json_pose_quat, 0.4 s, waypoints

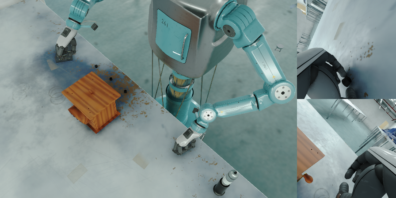R 515 -269 240, 18 4 -98, 97 18 18, 3, tips 18 34 107, 18 60 108, 6 44 74. L 356 342 -2, 10 27 -96, -97 25 -3, 15, tips 17 -26 106, 18 -68 108, 6 -44 74. Base. Camera 802 579 1042, -40 -44 -80, -74 67 1
{"right": {"position": [0.515, -0.269, 0.240], "rotation": [0.059, 0.636, 0.767, 0.072], "gripper": 0.003, "thumb": [0.018, 0.034, 0.107], "index": [0.018, 0.060, 0.108], "middle": [0.006, 0.044, 0.074]}, "left": {"position": [0.356, 0.342, -0.002], "rotation": [0.124, -0.608, 0.781, 0.077], "gripper": 0.015, "thumb": [0.017, -0.026, 0.106], "index": [0.018, -0.068, 0.108], "middle": [0.006, -0.044, 0.074]}, "base": [0.000, 0.000, 0.000]}

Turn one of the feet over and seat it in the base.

{"right": {"middle": [0.006, 0.044, 0.075]}, "left": {"position": [0.357, 0.344, 0.002], "rotation": [0.316, -0.570, 0.724, 0.226], "thumb": [0.017, -0.025, 0.107], "index": [0.016, -0.069, 0.108], "middle": [0.006, -0.044, 0.073]}}
